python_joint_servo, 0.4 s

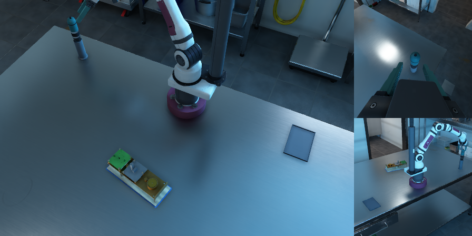R joints 109 28 90 33 52 -91, -55 -538 246, 35 -54 -77, -86 -50 -3, 56. Camera 804 348 1128, -52 -25 -82, -44 90 0
arm.servo_j([1.901, 0.497, 1.569, 0.568, 0.901, -1.591])
arm.gripper.move(0.056)

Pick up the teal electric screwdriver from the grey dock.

arm.servo_j([1.911, 0.598, 1.667, 0.799, 0.733, -1.807])
